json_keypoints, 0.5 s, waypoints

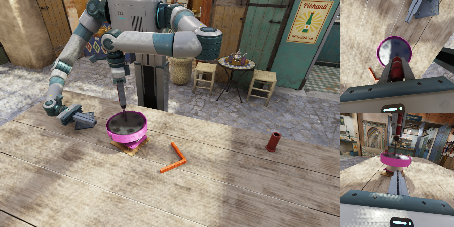R 540 -35 84, -1 99 -10, 100 1 -1, 3. L 514 145 241, -1 0 -100, -82 -57 1, 30. Base. Camera 1125 577 698, -76 -26 -59, -33 94 2
{"right": {"points": [541.2, -154.8, 96.4, 529.0, -35.5, 84.2, 551.7, -35.4, 84.0]}, "left": {"points": [515.6, 144.8, 361.1, 493.7, 130.2, 241.4, 534.7, 159.1, 240.9]}, "base": [0.0, 0.0, 0.000]}

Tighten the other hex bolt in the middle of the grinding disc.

{"right": {"points": [541.5, -154.6, 96.3, 527.8, -35.3, 84.1, 553.3, -35.1, 83.9]}, "left": {"points": [515.2, 146.2, 356.7, 497.7, 134.1, 237.0, 530.2, 156.9, 236.5]}, "base": [0.0, -0.2, 0.000]}
